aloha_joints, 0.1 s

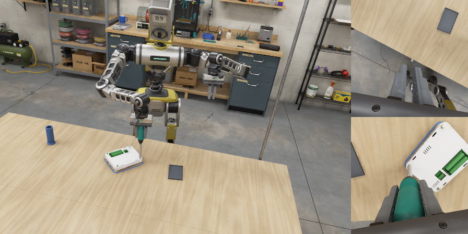R joints 64 19 -64 76 61 -99 55, 511 -94 184, 1 0 -100, -10 -99 0, 34. L joints 74 67 -50 125 89 -108 54, 380 280 369, 21 0 -98, 0 -100 0, 11. Torso joints 483. Base. Camera 1791 -87 1036, -86 11 -49, 8 99 9
[1.284, 1.168, -0.867, 2.176, 1.550, -1.876, 0.936, 0.10, 1.111, 0.327, -1.118, 1.332, 1.071, -1.719, 0.968, 0.31, 0.483, 0.000, 0.000, 0.000]

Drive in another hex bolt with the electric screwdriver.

[1.285, 1.167, -0.868, 2.174, 1.549, -1.877, 0.936, 0.10, 1.106, 0.323, -1.122, 1.319, 1.067, -1.711, 0.961, 0.00, 0.482, 0.000, 0.000, 0.000]
